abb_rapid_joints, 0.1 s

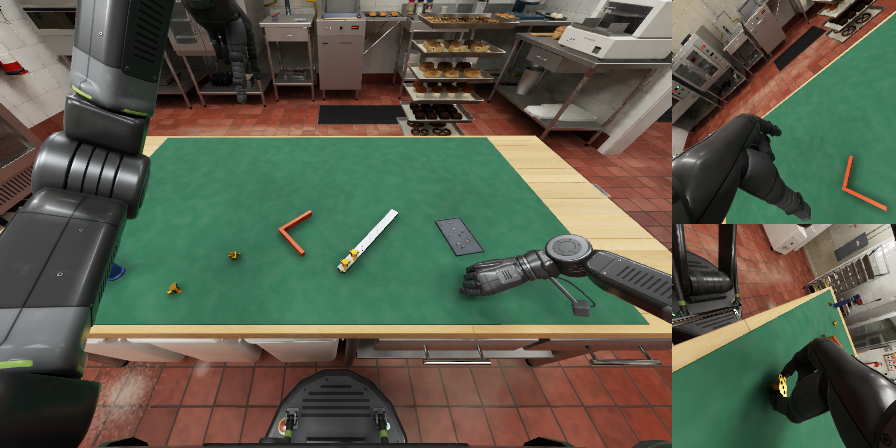R joints 46 79 -69 93 130 -59 -125, 369 -362 17, 30 17 -94, -32 94 7, 11, tips 15 29 124, 15 63 126, 7 45 63, -10 43 56, -22 42 51. L joints 95 18 -36 77 43 -113 31, 582 162 449, 0 0 -100, -100 0 0, 71, tips 15 12 123, 15 -104 124, 6 -44 75, -10 -40 66, -22 -39 60. Torso joints 268. Base. Head 0 46. Camera 102 -2 595, 65 0 -76, 0 -100 0
T_ROB_R: MoveAbsJ [46.3,79.0,-69.3,93.4,130.3,-59.2,-124.9], vmax, fine, tool0;
T_ROB_R: g_MoveTo 10.6;
T_ROB_R: Set_thumb [15.0,28.5,124.2];
T_ROB_R: Set_index [15.1,63.4,125.5];
T_ROB_R: Set_middle [6.9,44.8,63.1];
T_ROB_R: Set_ring [-9.9,42.6,55.7];
T_ROB_R: Set_little [-21.7,41.6,50.9];
T_ROB_L: MoveAbsJ [94.5,18.2,-36.4,76.8,43.1,-113.5,31.3], vmax, fine, tool0;
T_ROB_L: g_MoveTo 70.6;
T_ROB_L: Set_thumb [15.2,11.6,123.2];
T_ROB_L: Set_index [15.3,-104.2,124.2];
T_ROB_L: Set_middle [6.0,-43.8,74.7];
T_ROB_L: Set_ring [-9.7,-40.5,65.9];
T_ROB_L: Set_little [-21.6,-38.7,59.8];
Set_torso [268.1];
Set_base [0.0,0.0,0.0];
Set_head [0.0,45.7];

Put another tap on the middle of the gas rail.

T_ROB_R: MoveAbsJ [47.0,79.7,-68.7,94.4,130.1,-59.8,-123.7], vmax, fine, tool0;
T_ROB_R: g_MoveTo 0.0;
T_ROB_R: Set_thumb [15.9,37.8,121.5];
T_ROB_R: Set_index [17.0,53.8,122.7];
T_ROB_R: Set_middle [6.8,45.0,63.1];
T_ROB_R: Set_ring [-10.4,42.1,56.1];
T_ROB_R: Set_little [-21.2,41.1,51.3];
T_ROB_L: g_MoveTo 70.3;
T_ROB_L: Set_thumb [15.0,12.0,123.1];
T_ROB_L: Set_index [15.3,-104.7,124.4];
T_ROB_L: Set_middle [6.1,-43.8,74.6];
T_ROB_L: Set_ring [-9.8,-40.6,65.8];
T_ROB_L: Set_little [-21.5,-38.7,59.7];
